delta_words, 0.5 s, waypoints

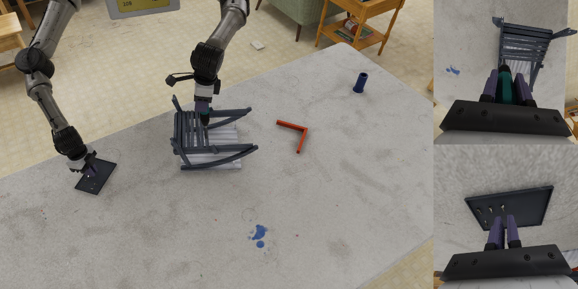R -490 1020 725, 13 99 -4, 28 1 96, 9. L -64 736 779, -17 99 0, 0 0 100, 30. Base. Camera 1064, -2 77 64, 100 2 0

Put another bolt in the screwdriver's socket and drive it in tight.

R right 2 down 18 ccw 3 open 1 L right 3 down 13 near 7 close 30
